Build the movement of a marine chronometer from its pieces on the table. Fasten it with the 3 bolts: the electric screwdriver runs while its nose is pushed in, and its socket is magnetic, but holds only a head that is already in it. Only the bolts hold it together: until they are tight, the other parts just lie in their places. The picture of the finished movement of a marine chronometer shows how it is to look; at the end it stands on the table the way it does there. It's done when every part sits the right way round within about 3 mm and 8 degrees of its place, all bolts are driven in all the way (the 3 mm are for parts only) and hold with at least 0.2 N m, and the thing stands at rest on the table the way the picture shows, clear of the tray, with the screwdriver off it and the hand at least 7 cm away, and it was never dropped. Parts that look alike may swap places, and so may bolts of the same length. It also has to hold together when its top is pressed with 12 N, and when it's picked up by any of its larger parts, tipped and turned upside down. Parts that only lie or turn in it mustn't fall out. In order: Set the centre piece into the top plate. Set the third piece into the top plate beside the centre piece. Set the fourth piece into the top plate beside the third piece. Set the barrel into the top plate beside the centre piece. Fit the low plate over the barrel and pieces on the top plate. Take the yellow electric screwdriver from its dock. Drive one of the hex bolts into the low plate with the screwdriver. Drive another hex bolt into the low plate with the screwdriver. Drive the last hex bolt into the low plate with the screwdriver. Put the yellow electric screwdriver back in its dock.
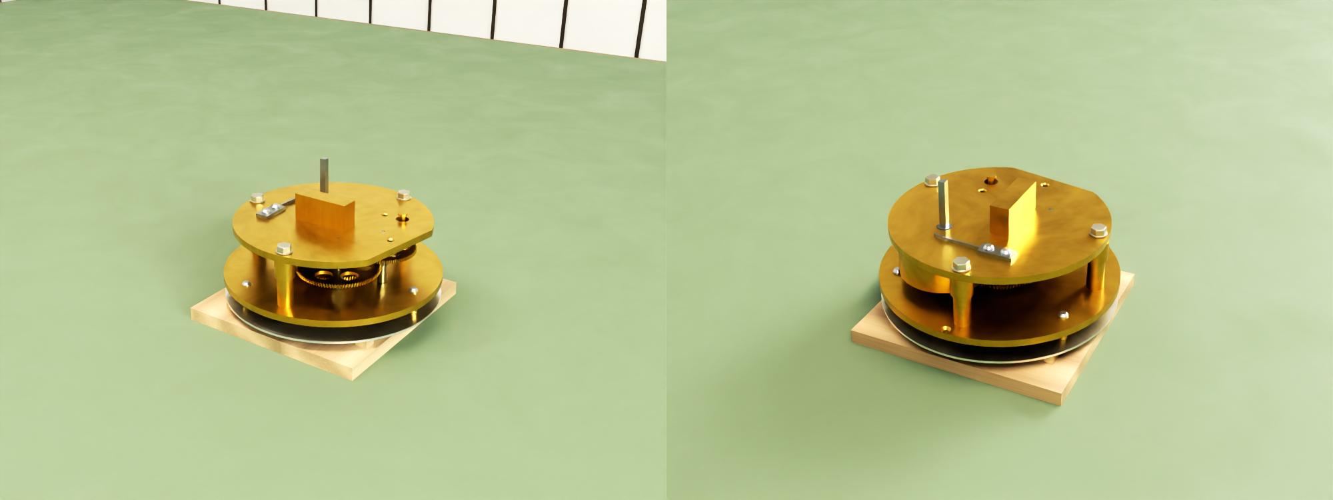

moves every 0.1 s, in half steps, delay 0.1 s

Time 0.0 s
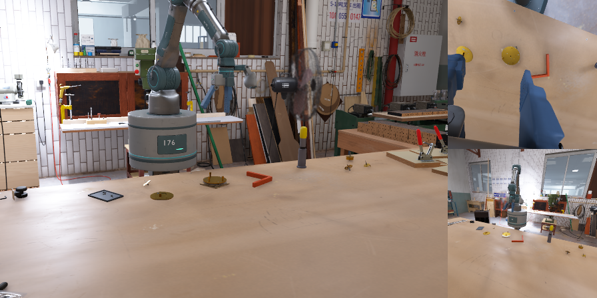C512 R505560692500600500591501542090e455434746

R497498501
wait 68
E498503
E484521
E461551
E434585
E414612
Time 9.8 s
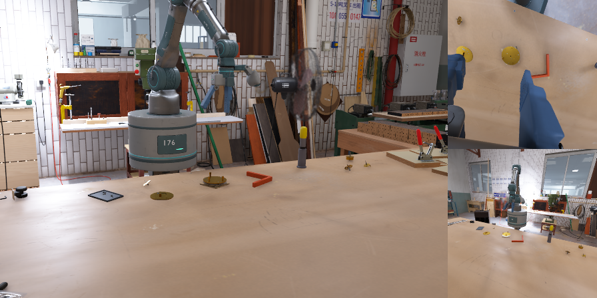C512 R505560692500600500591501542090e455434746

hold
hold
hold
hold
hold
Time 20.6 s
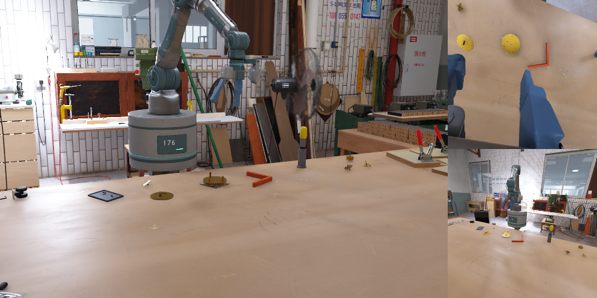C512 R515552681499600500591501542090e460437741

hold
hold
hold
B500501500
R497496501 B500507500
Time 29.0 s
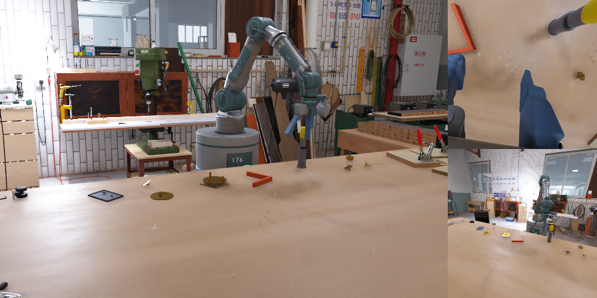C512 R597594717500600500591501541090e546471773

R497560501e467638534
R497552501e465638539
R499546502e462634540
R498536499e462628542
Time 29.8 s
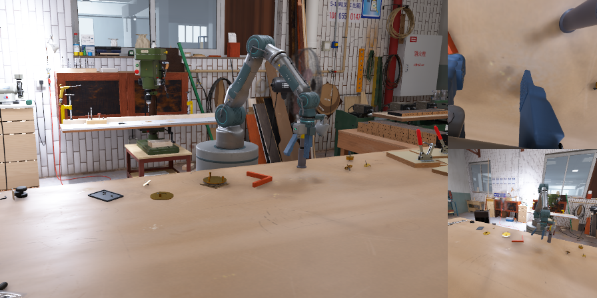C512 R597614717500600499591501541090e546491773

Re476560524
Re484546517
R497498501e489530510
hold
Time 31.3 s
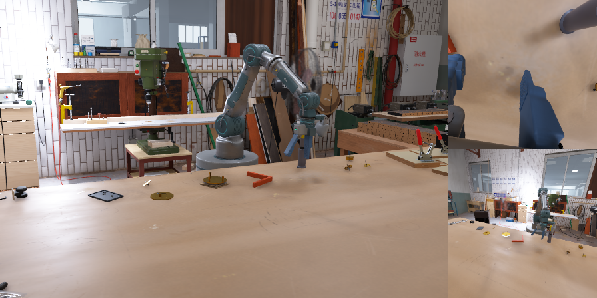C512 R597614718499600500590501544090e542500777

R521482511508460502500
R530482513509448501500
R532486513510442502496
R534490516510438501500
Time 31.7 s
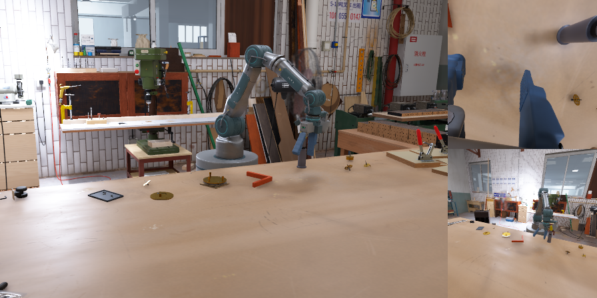C512 R603611719497600504572499570090e545501776

R535494517513438499491
R534496517513438498500
R535498515512438498495
R536498516513436495500
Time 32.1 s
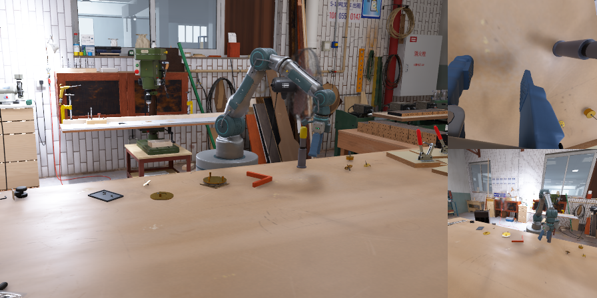C512 R610610723493599511533491594076e551504774

R535500518513438495496
R534502518515438494500
R536502516516438492495
R536502515515438490500
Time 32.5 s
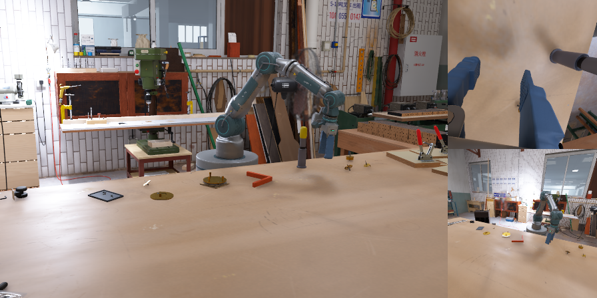C512 R619610726490598518486481597067e558509771

R535502516515440490496
R535504516515440489500
R534506514516440488495
R534506514516440487500
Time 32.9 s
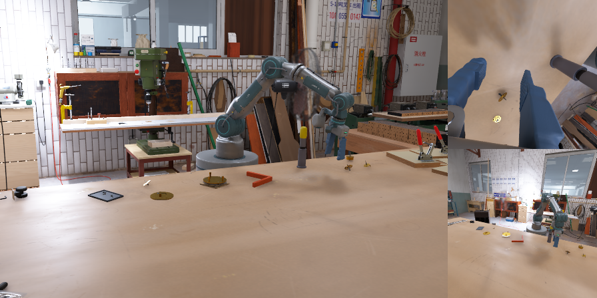C512 R627612729487596524444473578058e564514769

R535506515518440486495
R536508516518440484500
R535508515518442485496
R534508516518442483500
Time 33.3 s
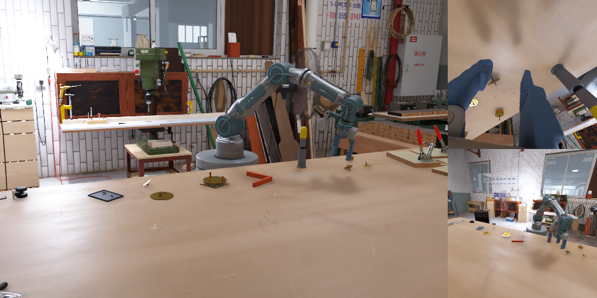C512 R635614732484594530413472541049e571521766

R535510516518442482500
R534512517519442480500
R535516516521444480500
R533522516521446481500
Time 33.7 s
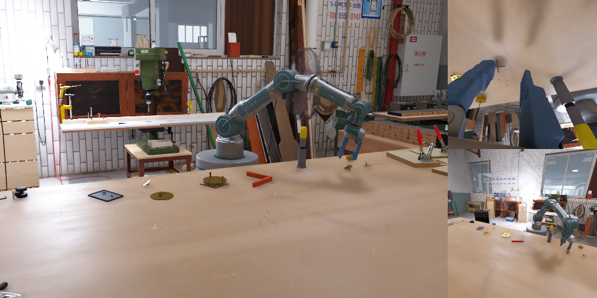C512 R643617735482591536402482497050e578529764

R531530516519450481503
R524532514515460484500
R516528511512472487495
R508520507507484492500
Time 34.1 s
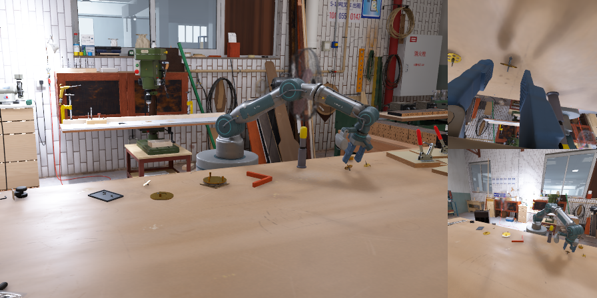C512 R649623738479589541407495462053e585540762

R502514505502492494500
R500506504501498498500
hold
R497498501
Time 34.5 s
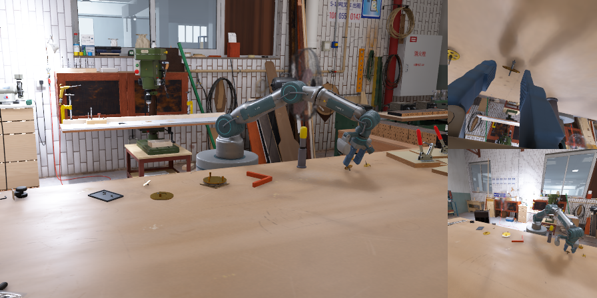C512 R650626739479588542410499457048e587542761

hold
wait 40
R497498501
R496502503
R496510505
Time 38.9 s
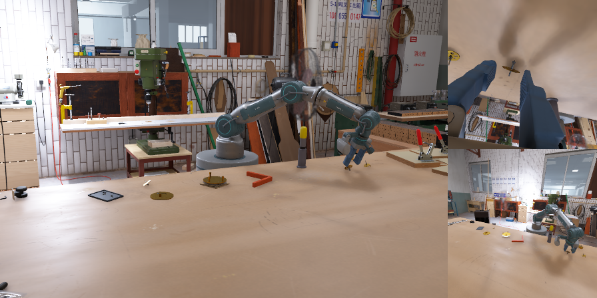C512 R650626739479588542410499457048e587542761

R497516507
R496520509500498500500
R496516509
R497512507
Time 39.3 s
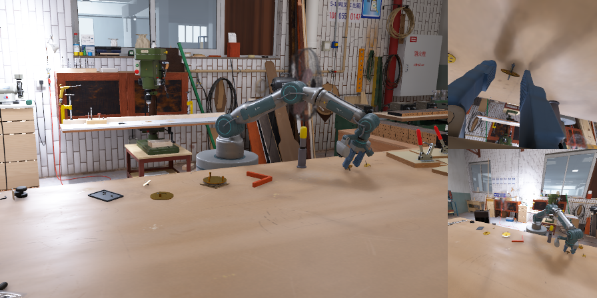C512 R650630740479588543410499457048e588543761

R498504504
R499500502
R499498502
hold
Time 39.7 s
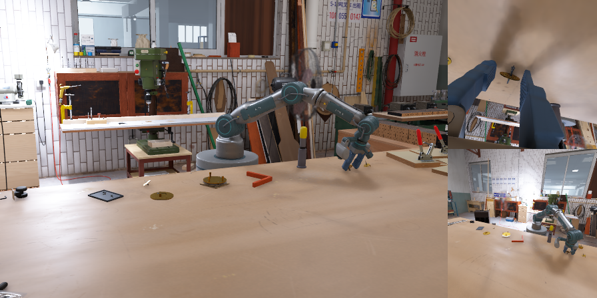C512 R650632741479588542410499457048e588543762

R497498501501500498485
hold
R497496501
hold
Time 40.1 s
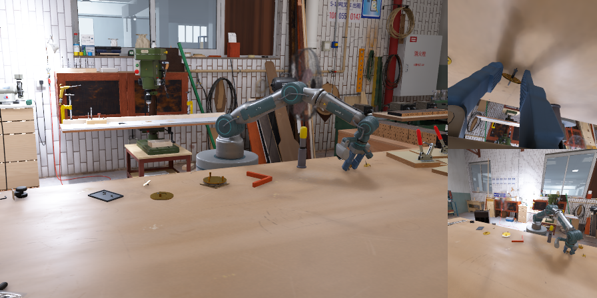C512 R650632741479588543410500457037e588543761

hold
R497496501500500500495
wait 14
R497494501
R497490501500502500500
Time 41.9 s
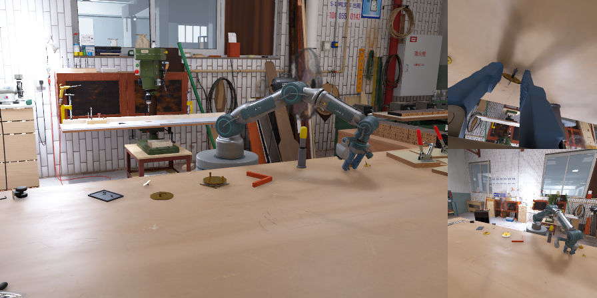C512 R650632741479588543410500457037e588543762

R494482499497508501500
R491476496494516499500
R485472489488528497500
R480472481484538496500
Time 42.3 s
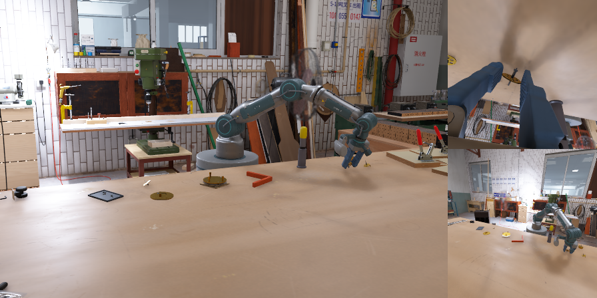C512 R649629740483589542407499465037e586540762

R474474477480550497500
R469480476477558501500
R467486475477560503500
R465492473476560505500
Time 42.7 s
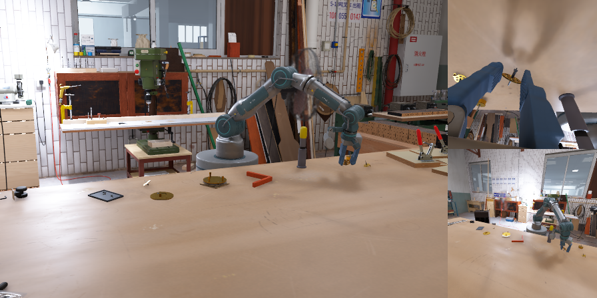C512 R643625735498595532400497503037e575526765

R463494473477560508500
R462492475478560511500
R462492473479560513500
R463492473481560515500
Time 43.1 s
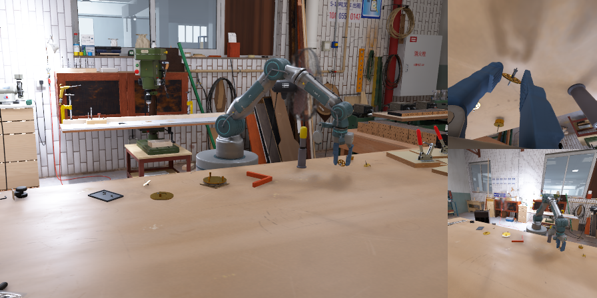C512 R636624730503599515412496547037e567516769

R462494472483560518500
R459496473486562521500
R458494474490562521500
R461492475491560521500
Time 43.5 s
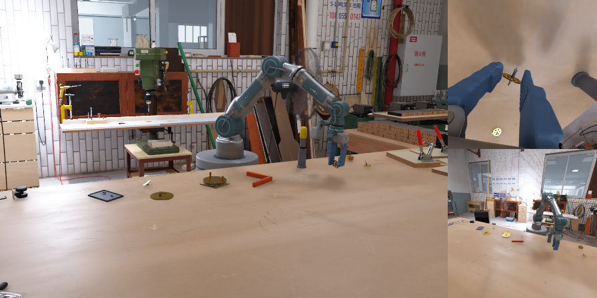C512 R628623724494600504443493582037e565513771

R460494477492560523500
R459494479495562524500
R459494479497562525500
R460494478500560525500
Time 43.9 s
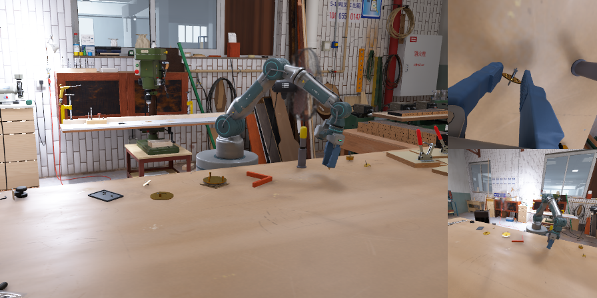C512 R620622718480598505486492599037e566516768

R460496481505560523500
R462496482506560522500
R462494482508560521500
R463496481513560522500
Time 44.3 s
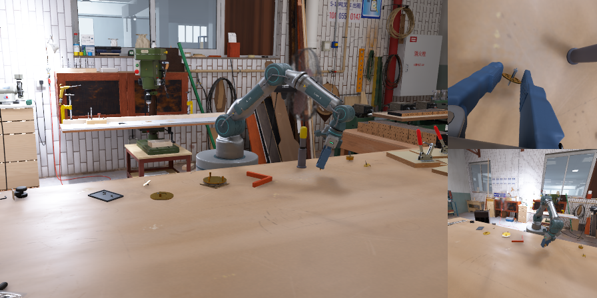C512 R612621714469593520532491594037e568522760

R462494481515560520500
R465494481516560517500
R466494483518562515500
R467496482520562513500
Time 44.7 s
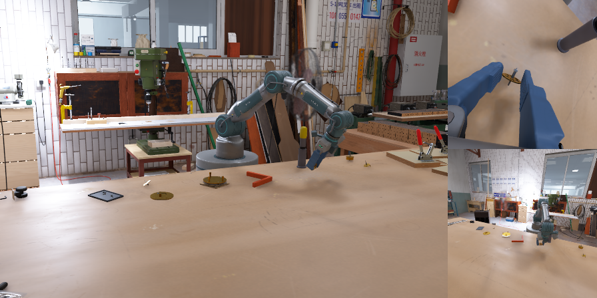C512 R605621710471585544571489569037e566530749

R468496483521560511500
R469494484522560508500
R468494483523560506500
R469496481523560504500
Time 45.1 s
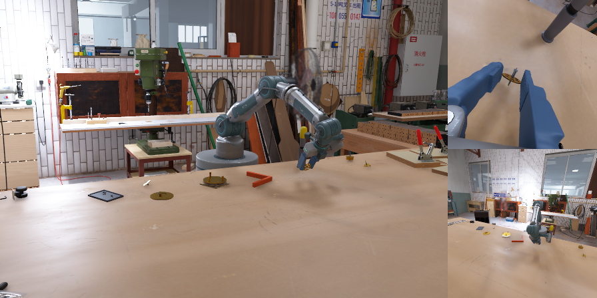C512 R599620706490575566595488528037e559535739

R472498479524560499500
R474500477524562497500
R472502476522562494500
R472502477521560492500
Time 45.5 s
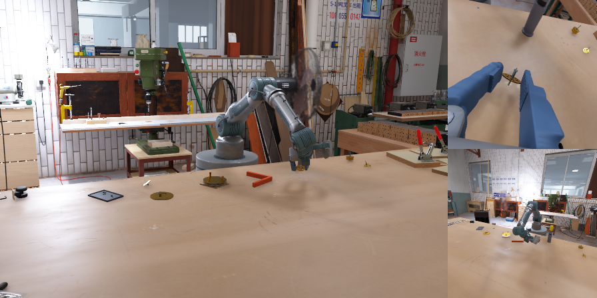C512 R593621701523562575597487481037e547537731

R473504477520558490500
R475510477518554491500
R479516480513544492500
R485520485509532492500
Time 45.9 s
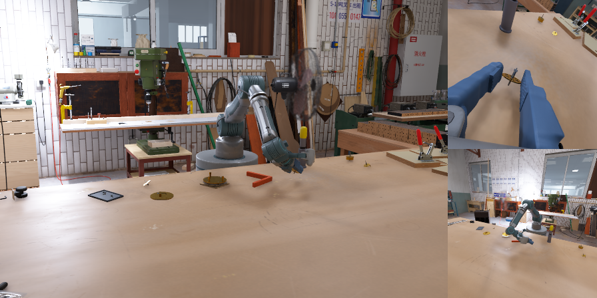C512 R587623696557549566580486441037e533535728

R492524492505520495500
R496522499
R499516502500502500500
R499510502
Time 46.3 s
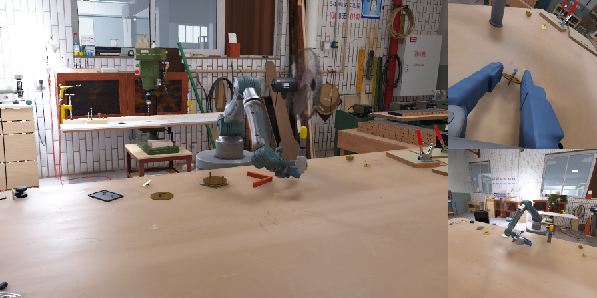C512 R585628694566545560572486432037e529536726

hold
hold
hold
hold
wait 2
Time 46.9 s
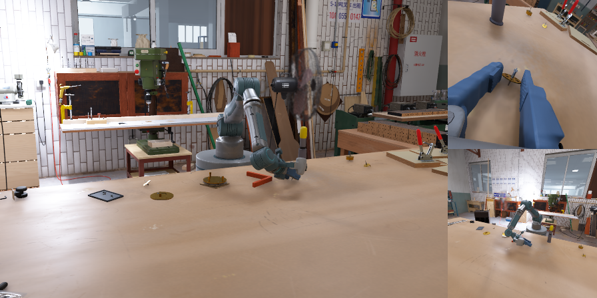C512 R585629694566545560571486431037e528537725

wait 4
R501498502
R501500502
R501502502
R501502502
R501502502
hold
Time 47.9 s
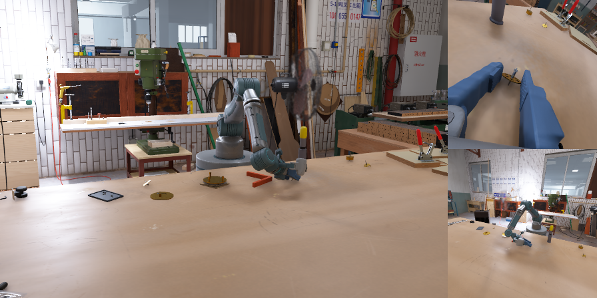C512 R585630694566545560571486431037e529538725

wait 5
R501498502500500500515
R501498502500500500512
hold
hold
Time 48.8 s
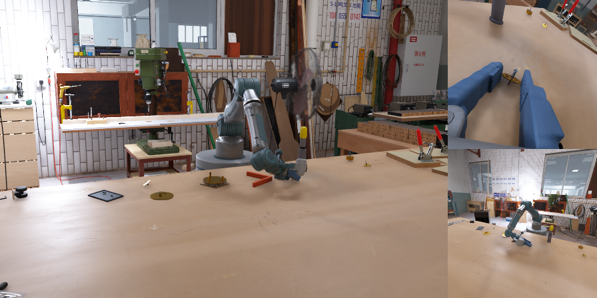C512 R586630694566544560571486431042e529538725

hold
hold
hold
R502500501
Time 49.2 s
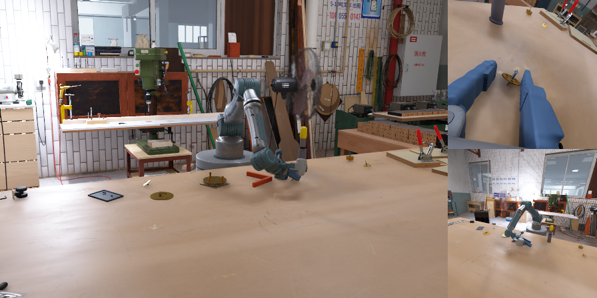C512 R585630694566545560571486431047e529538725

R506498498
hold
hold
hold
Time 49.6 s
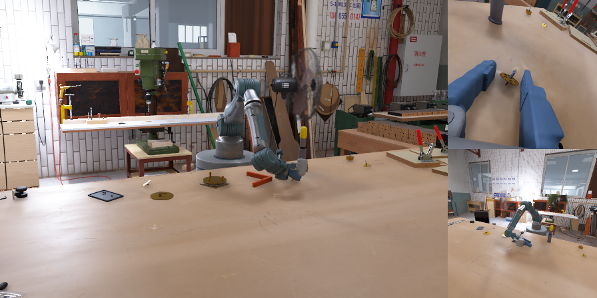C512 R586630693566545560572487431049e529538725

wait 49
R500496500
R499490498
R497482497498500501500
R493474496496498499500
R491472497489494499500
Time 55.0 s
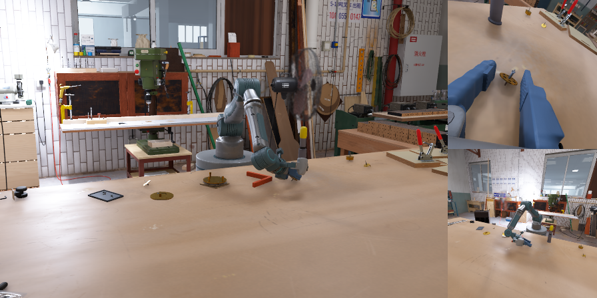C512 R586628693566545560572486432049e529538725

R491474496479490500500
R494480501469482499500
R499486506459474497500
R501494508452468499503
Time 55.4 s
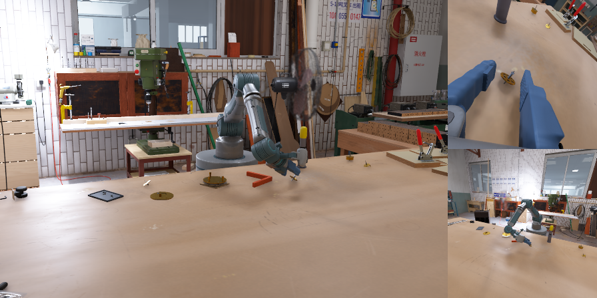C512 R584623692562553558576476440049e529532729

R502498508450462502503
R502500510452458502494
R501502508454456501500
R501502508455454503487
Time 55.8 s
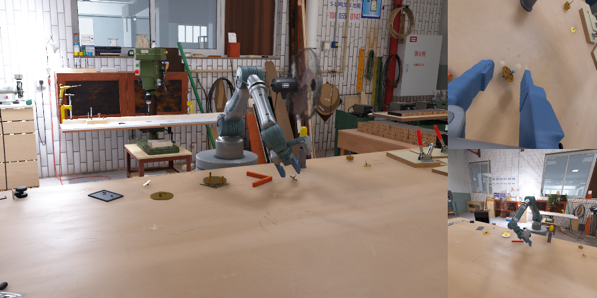C512 R584623693547572551588460475052e532524736

R500502510457452506500
R501500511460450508496
R501500509462448509500
R499500506466448511497
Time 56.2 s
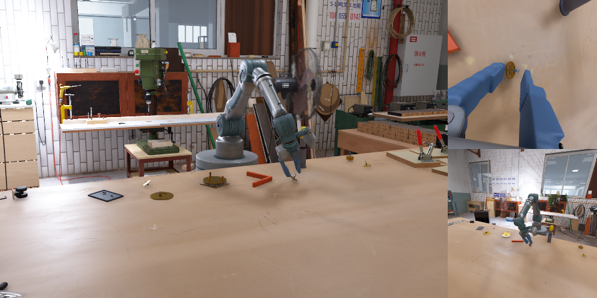C512 R584624695528588539590462520035e537517745

R498498508470446513500
R499498509474444514496
R500498510476444517500
R499500510479444519496
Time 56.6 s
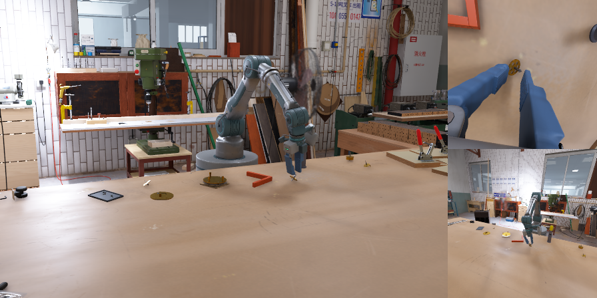C512 R584624696507597525576478561028e542513752

R498498510482442522500
R498498507485442523496
R497496507489442525500
R499496507493444528496
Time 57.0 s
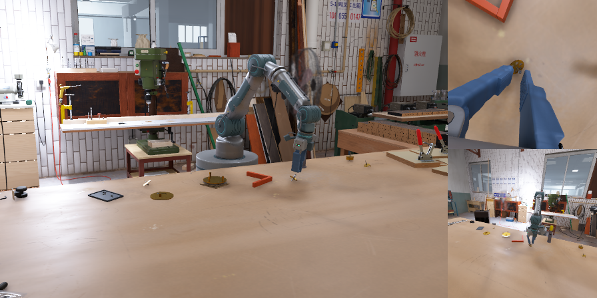C512 R584624697485598510544498590020e548512758

R498498507494444530500
R500498506496444532500
R497498509502446534500
R498498506504448534500
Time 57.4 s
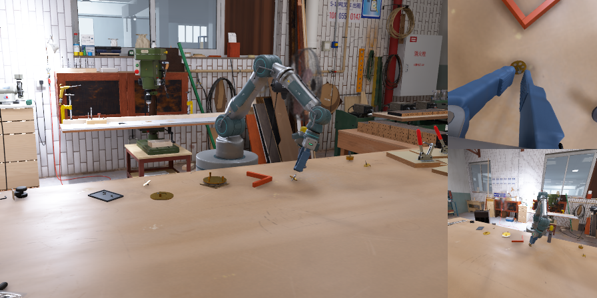C512 R584624698463593495503507600016e555513762

R496498506505452534500
R495502505505458533503
R494504500506468526500
R492506497504480518500
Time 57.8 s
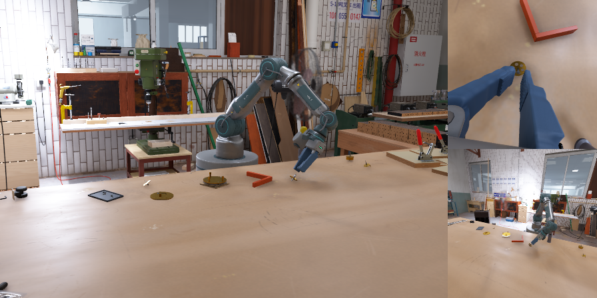C512 R584624700445581481467499594016e563516764

R490506498502490510496
R494506499
R496502500500498500500
hold
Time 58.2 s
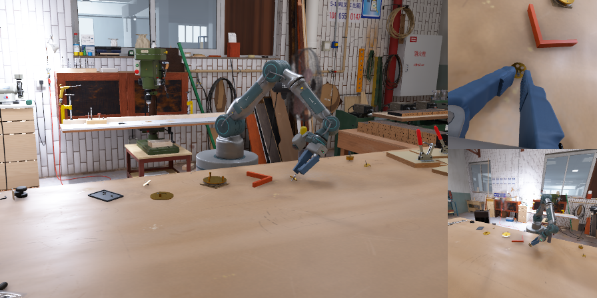C512 R583626699440577477458494590014e565518763

hold
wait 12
R497500501
R494504499
R490510497
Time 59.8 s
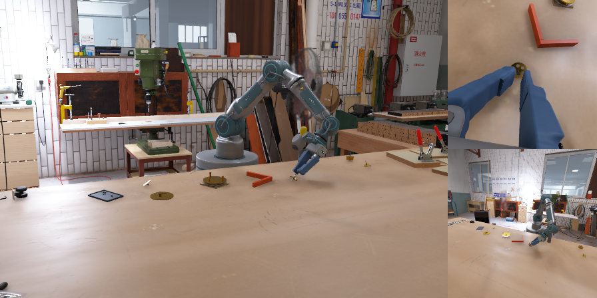C512 R583626699440577477457494590015e565518763

R486514496
R487514495
R489512496
R491508495
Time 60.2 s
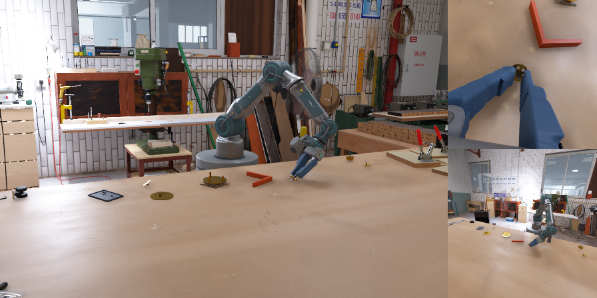C512 R581630698440577477457494590015e565519762

R494504494
hold
R498500499
hold
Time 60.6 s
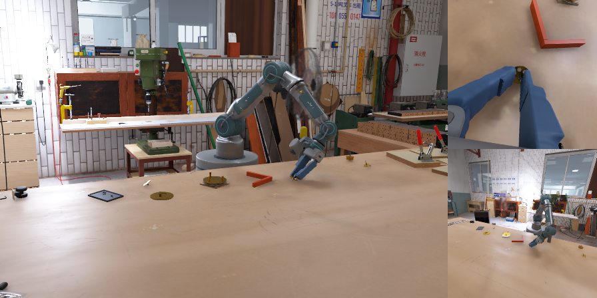C512 R580631697440577477457494590015e566520761

hold
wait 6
R497498501500500500492
hold
hold
